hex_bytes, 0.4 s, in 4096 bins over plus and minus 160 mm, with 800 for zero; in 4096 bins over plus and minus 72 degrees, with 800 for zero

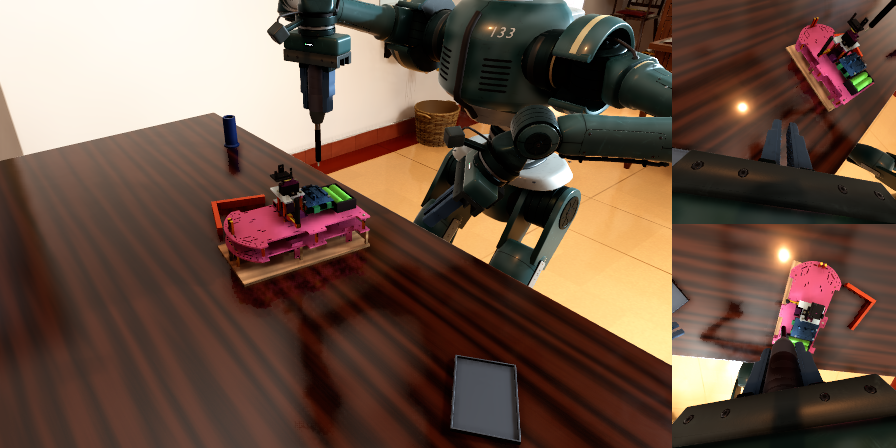R -33 299 929, 0 100 -1, -85 0 53, 31. L 158 431 750, -59 78 22, 24 -9 97, 9. Base. Camera 634, 0 51 86, 100 0 0

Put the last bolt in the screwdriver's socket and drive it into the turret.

7DBB34845800800800FF68606E35758E9672754E98800800800
